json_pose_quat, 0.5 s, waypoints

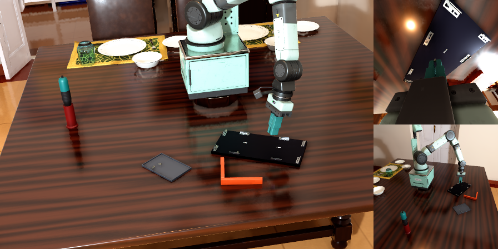R 434 127 64, 6 -23 -97, 97 22 1, 6. Camera 1885 -324 947, -87 9 -49, 14 99 -6
{"arm": {"position": [0.434, 0.127, 0.064], "rotation": [0.096, 0.620, 0.776, -0.069], "gripper": 0.006}}

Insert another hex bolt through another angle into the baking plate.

{"arm": {"position": [0.449, 0.222, 0.063], "rotation": [-0.013, 0.838, 0.545, 0.020], "gripper": 0.000}}
